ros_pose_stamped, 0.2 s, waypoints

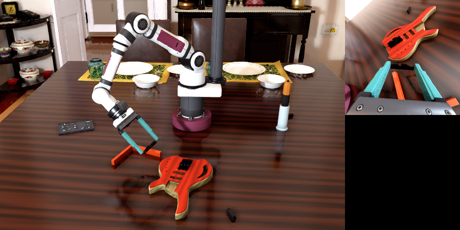R 324 -154 833, 30 69 -65, 62 -67 -42, 63. Camera 1430 4 1467, -90 -6 -42, -6 100 -1
pose: {position: {x: 0.3245, y: -0.1535, z: 0.8333}, orientation: {x: -0.872, y: -0.256, z: -0.267, w: 0.319}}
gripper: {position: 0.0626}

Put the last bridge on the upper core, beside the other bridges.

pose: {position: {x: 0.3340, y: -0.1350, z: 0.8345}, orientation: {x: -0.833, y: -0.313, z: -0.315, w: 0.331}}
gripper: {position: 0.0527}
